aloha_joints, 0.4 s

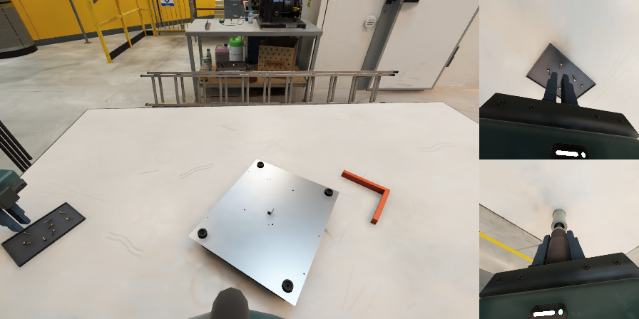R joints 92 105 -84 77 -92 98 -78, 246 -689 164, 0 0 -100, 77 -63 0, 30. L joints 107 77 -124 89 -86 73 93, 422 493 52, 0 0 -100, 99 -13 0, 10. Torso joints 318. Base. Camera 114 -3 495, 76 -3 -65, -3 -100 0
[1.868, 1.341, -2.164, 1.557, -1.492, 1.270, 1.631, 0.09, 1.604, 1.827, -1.463, 1.352, -1.612, 1.707, -1.360, 0.28, 0.318, 0.000, 0.000, 0.000]

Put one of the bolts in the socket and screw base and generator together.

[1.865, 1.341, -2.165, 1.557, -1.494, 1.265, 1.628, 0.09, 1.617, 1.771, -1.254, 1.296, -1.685, 1.917, -1.379, 0.01, 0.318, 0.000, 0.000, 0.000]
